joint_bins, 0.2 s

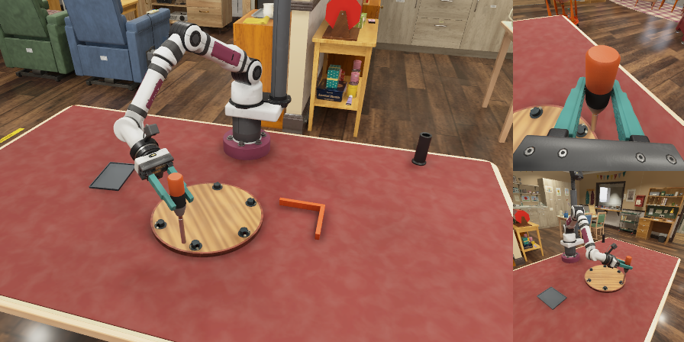R joints 21 53 83 61 77 28, 568 15 176, 52 76 -38, 82 -57 -2, 34. Camera 1225 368 724, -81 -22 -54, -27 96 1

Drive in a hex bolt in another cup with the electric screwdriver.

126 131 130 133 125 120 78
